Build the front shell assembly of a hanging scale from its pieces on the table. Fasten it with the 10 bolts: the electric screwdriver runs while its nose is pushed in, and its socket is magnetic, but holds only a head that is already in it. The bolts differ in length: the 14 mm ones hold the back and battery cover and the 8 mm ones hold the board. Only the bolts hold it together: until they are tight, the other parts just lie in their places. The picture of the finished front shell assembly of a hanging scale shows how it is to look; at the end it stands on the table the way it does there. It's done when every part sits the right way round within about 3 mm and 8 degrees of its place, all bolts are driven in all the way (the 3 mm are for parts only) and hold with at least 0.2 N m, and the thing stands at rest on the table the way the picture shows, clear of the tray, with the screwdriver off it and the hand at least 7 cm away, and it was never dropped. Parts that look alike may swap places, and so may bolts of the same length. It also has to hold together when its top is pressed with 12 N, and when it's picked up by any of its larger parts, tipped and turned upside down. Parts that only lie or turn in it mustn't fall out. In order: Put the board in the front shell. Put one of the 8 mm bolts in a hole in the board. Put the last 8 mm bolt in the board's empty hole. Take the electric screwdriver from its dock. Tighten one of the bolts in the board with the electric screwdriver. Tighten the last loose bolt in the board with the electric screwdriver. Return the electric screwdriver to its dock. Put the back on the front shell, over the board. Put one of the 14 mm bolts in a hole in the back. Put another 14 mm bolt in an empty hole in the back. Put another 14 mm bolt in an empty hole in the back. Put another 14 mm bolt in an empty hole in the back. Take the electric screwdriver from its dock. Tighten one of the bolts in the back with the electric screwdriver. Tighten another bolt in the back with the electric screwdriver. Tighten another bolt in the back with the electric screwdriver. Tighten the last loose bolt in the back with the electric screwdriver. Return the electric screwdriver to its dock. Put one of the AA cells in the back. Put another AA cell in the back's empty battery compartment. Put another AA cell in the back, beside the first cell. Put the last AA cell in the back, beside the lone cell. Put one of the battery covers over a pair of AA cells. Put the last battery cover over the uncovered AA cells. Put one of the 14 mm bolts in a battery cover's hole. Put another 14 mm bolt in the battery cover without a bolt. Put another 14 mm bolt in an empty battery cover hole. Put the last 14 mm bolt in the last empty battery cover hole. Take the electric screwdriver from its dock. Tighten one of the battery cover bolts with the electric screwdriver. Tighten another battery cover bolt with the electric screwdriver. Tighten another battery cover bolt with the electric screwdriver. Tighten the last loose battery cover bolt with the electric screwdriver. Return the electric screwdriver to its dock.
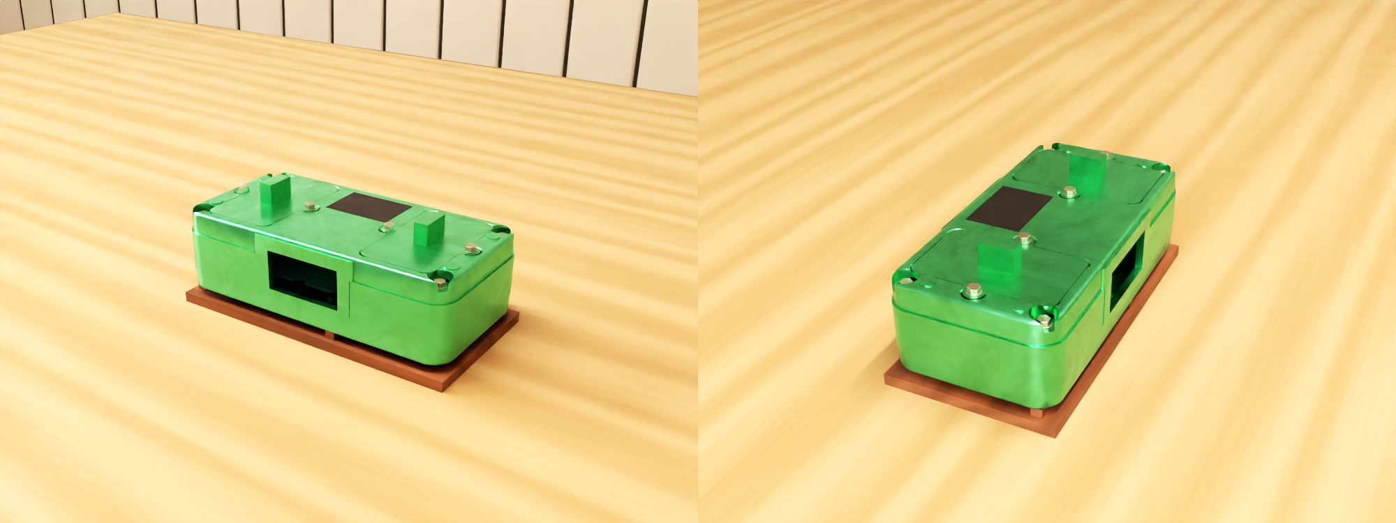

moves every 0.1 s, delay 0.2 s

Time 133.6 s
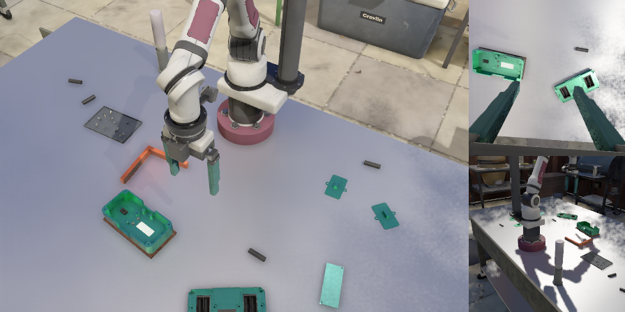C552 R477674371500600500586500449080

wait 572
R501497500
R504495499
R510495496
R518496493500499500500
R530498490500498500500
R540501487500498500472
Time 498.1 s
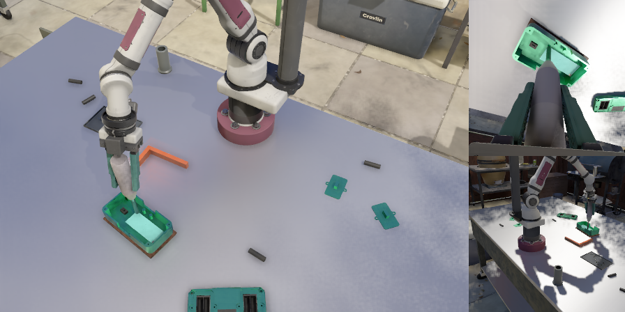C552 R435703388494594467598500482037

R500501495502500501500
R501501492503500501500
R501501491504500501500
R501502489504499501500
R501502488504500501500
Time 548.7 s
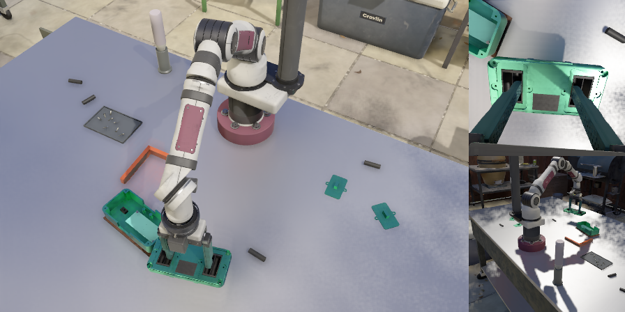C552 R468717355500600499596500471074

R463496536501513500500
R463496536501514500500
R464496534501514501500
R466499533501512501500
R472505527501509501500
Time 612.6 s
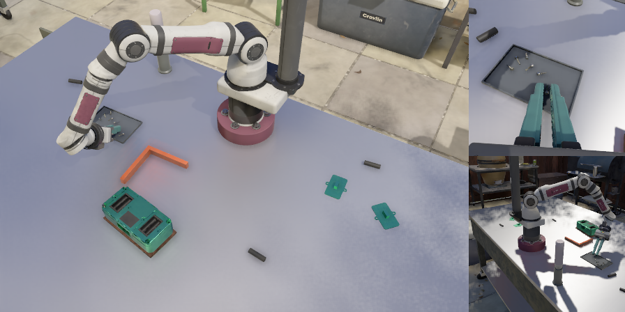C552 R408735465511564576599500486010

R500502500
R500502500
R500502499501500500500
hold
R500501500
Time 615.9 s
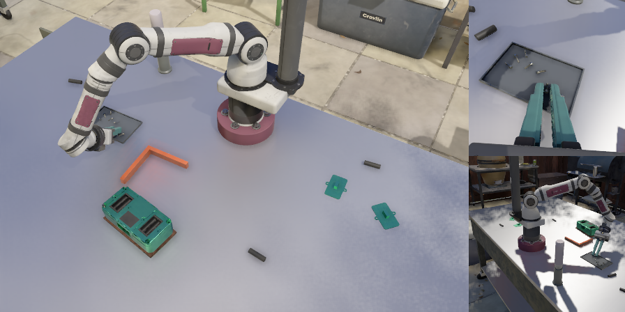C552 R408736465511564576599500486007

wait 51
R500500500
R500497500
R500492500
R500486500499500500500
R501480498497500500500
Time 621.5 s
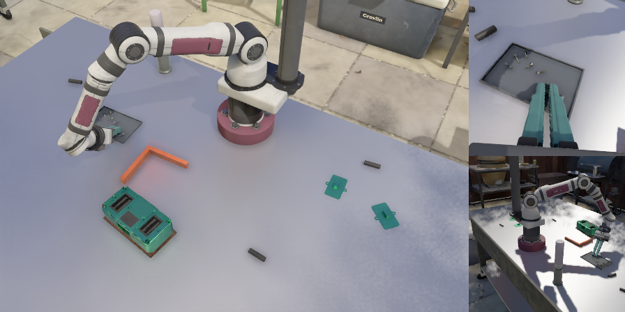C552 R408736465511564576599500486006

R503473494492499499500
R505469487485499498500
R508472476479499497500
R511478466475498497500
R512485460472498497500
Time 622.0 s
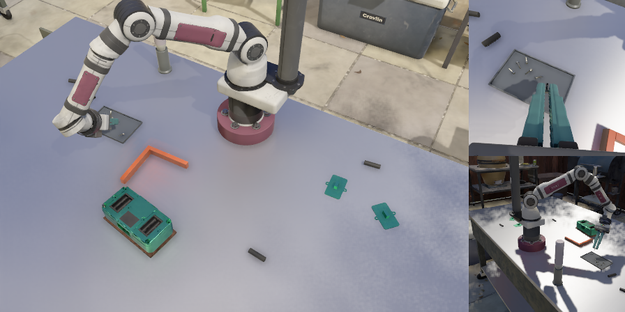C552 R409722460511576564599496488006

R513491458472498498500
R513494457472497499500
R514495456471497499500
R513495456471497500500
R513495456470496501500
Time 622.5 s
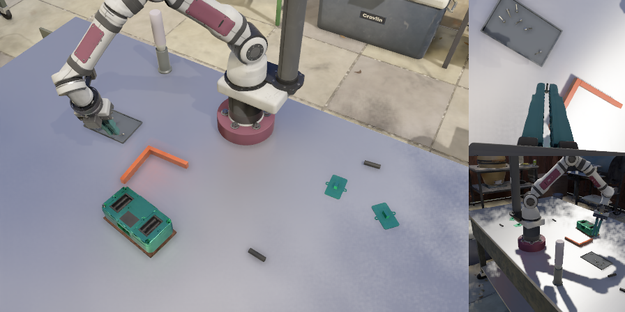C552 R416716439511597521599490498006

R513495458471496501500
R513495460473497501500
R511496462474498502500
R510499465477498503500
R508505471482498503500
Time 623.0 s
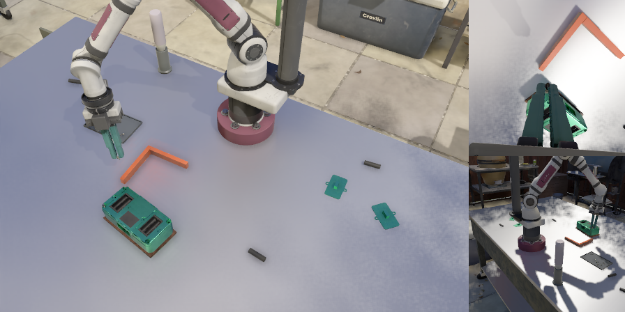C552 R424714416509595472599493509006

R506511477487499502500
R503515487492500501500
R501517495496500500500
R501514498
R500510499
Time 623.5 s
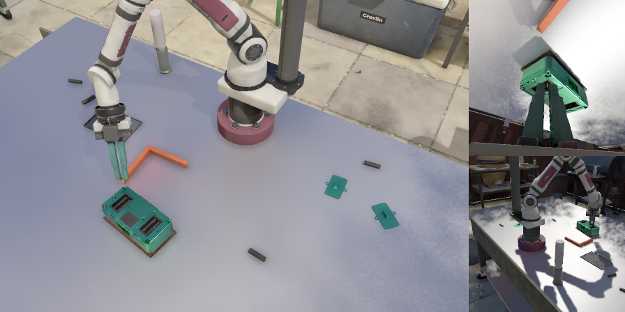C552 R427719404506586450599500512006

R500505500
hold
hold
hold
hold
hold
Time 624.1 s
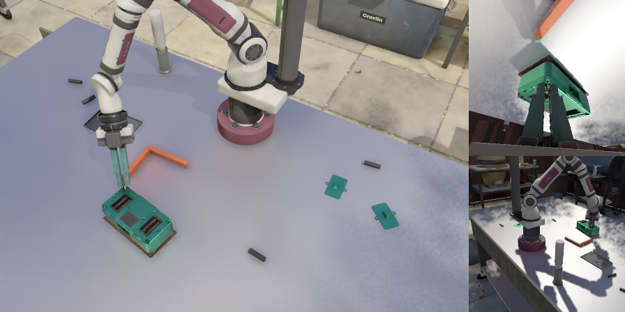C552 R427722404507586449599500512006

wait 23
R500501501
R500502501
R500502500
R500502500
R500502500
R500502500
hold
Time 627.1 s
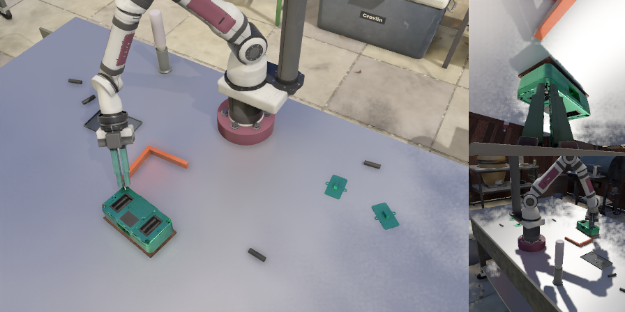C552 R427723404507586449599500512006

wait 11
R500501500
hold
hold
hold
hold
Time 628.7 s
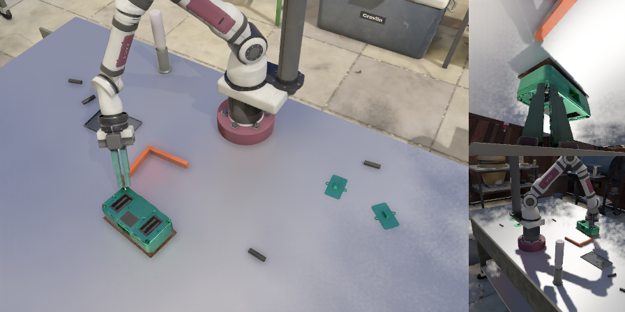C552 R427724404507586449599500512006

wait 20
R500500500500500500504
hold
hold
hold
hold
hold
hold
hold
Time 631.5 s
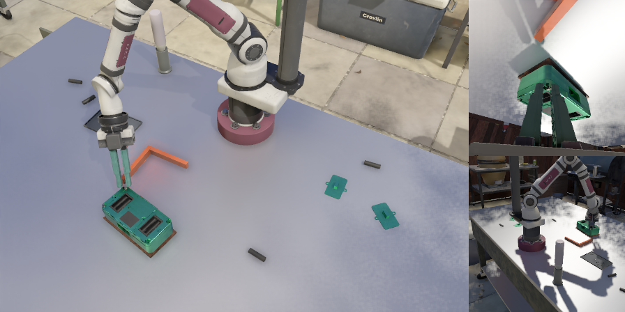C552 R427724404507586449599500512010

hold
hold
hold
hold
hold
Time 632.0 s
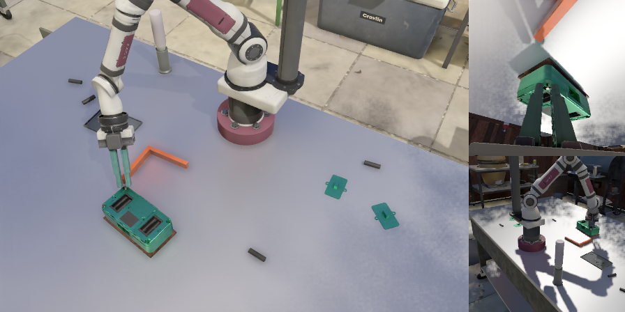C552 R427724404507586449599500512010

hold
hold
hold
hold
hold
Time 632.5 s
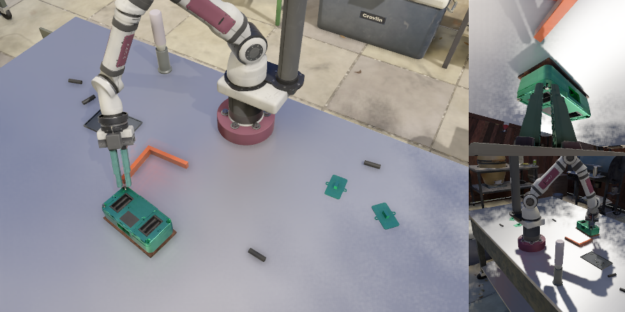C552 R427724404507586449599500512010

hold
hold
hold
hold
hold
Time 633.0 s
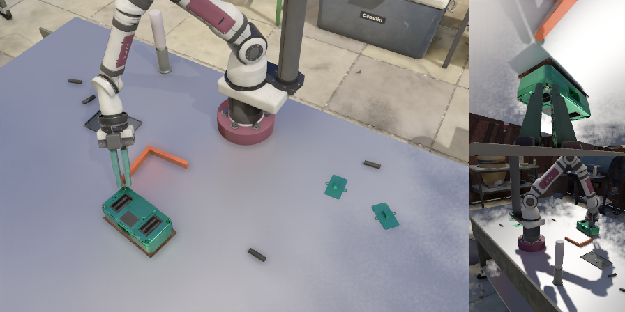C552 R427724404507586449599500512010

hold
hold
hold
hold
hold
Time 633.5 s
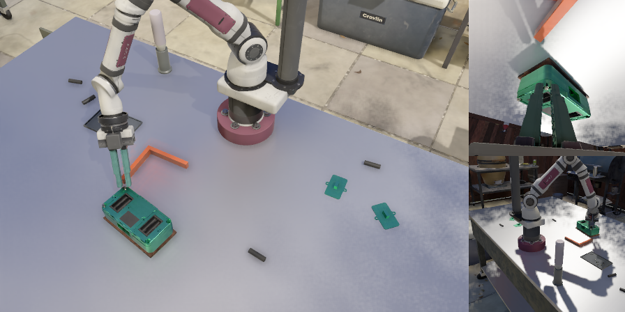C552 R427724404507586449599500512010

hold
hold
hold
hold
hold
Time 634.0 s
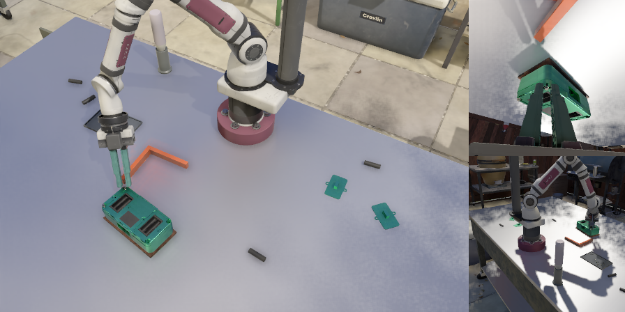C552 R427724404507586449599500512010

hold
hold
hold
hold
hold
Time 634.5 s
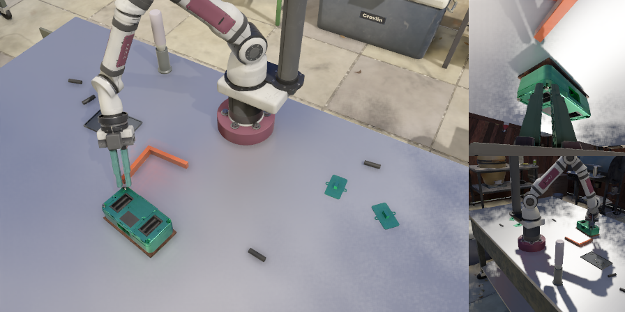C552 R427724404507586449599500512010

hold
hold
hold
hold
hold
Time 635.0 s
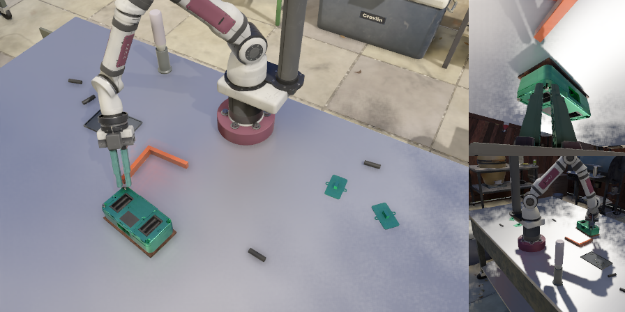C552 R427724404507586449599500512010

hold
hold
hold
hold
hold
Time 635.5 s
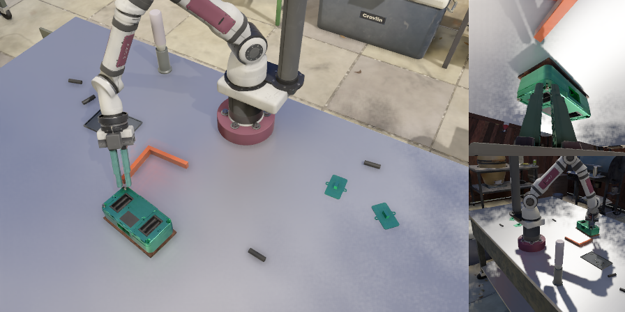C552 R427724404507586449599500512010

hold
hold
hold
hold
hold
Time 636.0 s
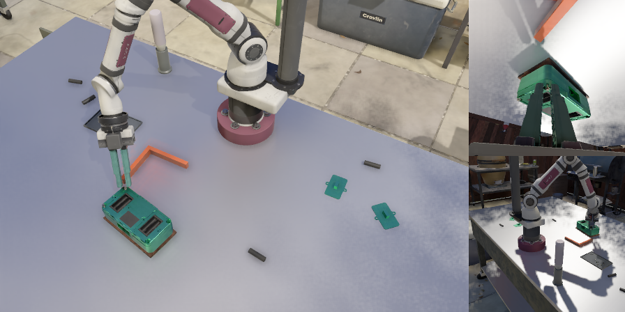C552 R427724404507586449599500512010

hold
R500499499
R500495499
R499489501
R499484502500501499500
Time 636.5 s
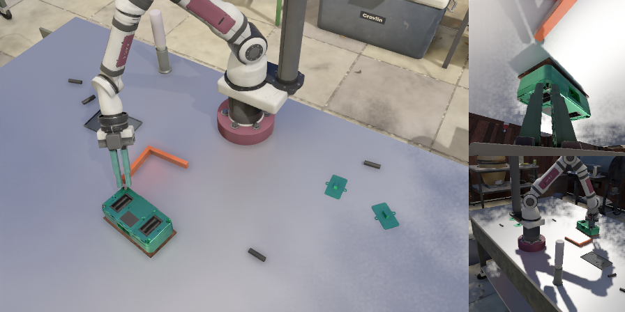C552 R427723404507586449599500512010

R496481508502506497500
R491482518504512493500
R487488525506518490500
R486495528507523488500
R486501528508526488497
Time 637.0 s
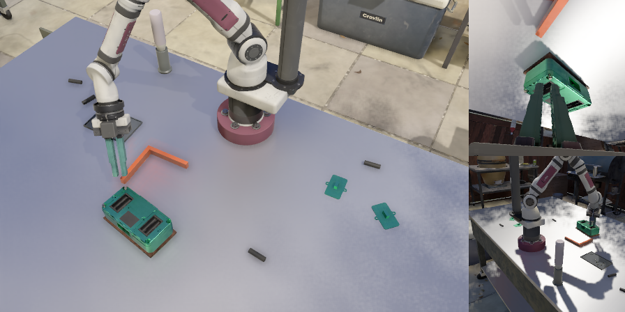C552 R424714409506587451600493499010

R486503529509526488500
R486504529509526488500
R487505529508527489497
R487505529508528490500
R486505529508528491500
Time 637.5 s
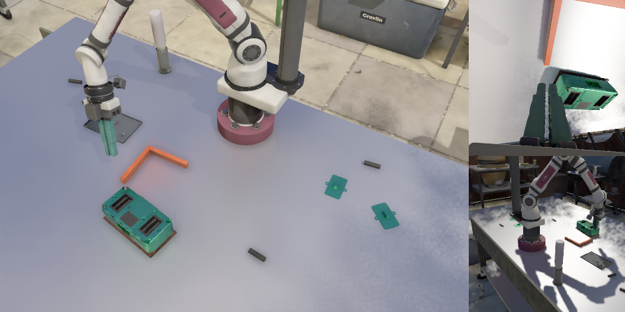C552 R417715425505592461584475452000

R486505529509528491500
R486505529508528492500
R486505529508528493500
R487505528508528493500
R486505528508529494500
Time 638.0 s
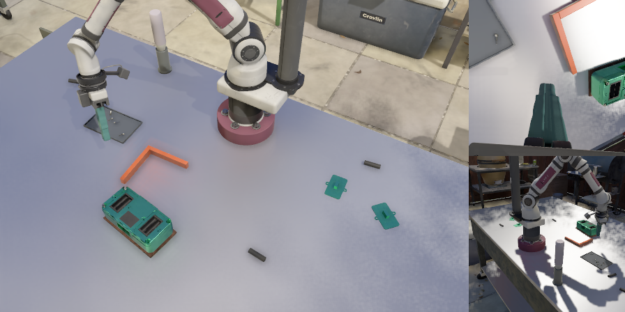C552 R409717440504596472543473414000

R486505529508529495500
R486505530508529496500
R486505529508529496500
R486505528508529497500
R486505528507529498500
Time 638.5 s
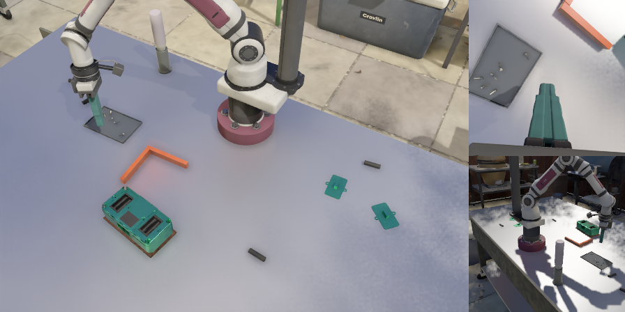C552 R402720456502599484490484402000

R486507529507529498500
R487508528507528499500
R488510526506525500500
R489512522505520500500
R492512517504514500500
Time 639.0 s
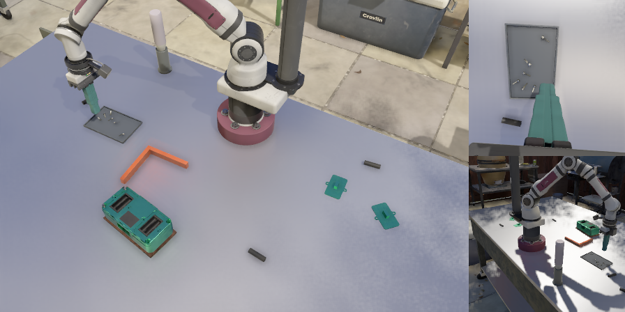C552 R395723471501600495441497419000

R494513511503508501500
R497511506
R499508503501501500500
R500505501500501500500
hold
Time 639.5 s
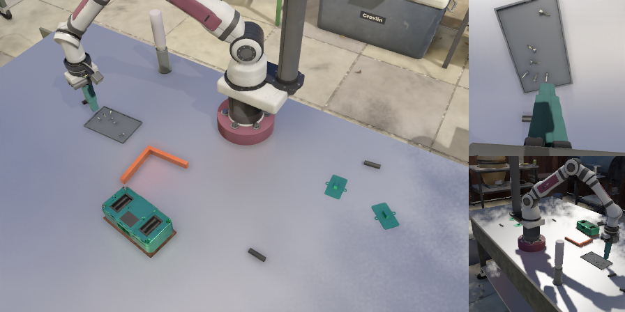C552 R391729478500600500427500431000

R500501500
hold
hold
hold
hold
